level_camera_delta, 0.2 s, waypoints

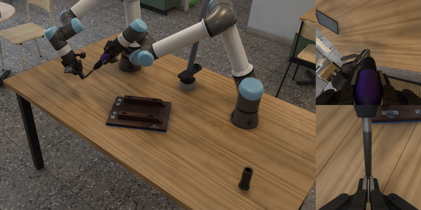R -391 991 1637, 50 86 -9, -18 0 -98, 2. L -251 870 1615, -67 74 10, 35 44 -83, 31. Camera 1866, 2 59 81, 100 -4 0

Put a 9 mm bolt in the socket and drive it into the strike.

R500500500500500500498 L500500499509490498490
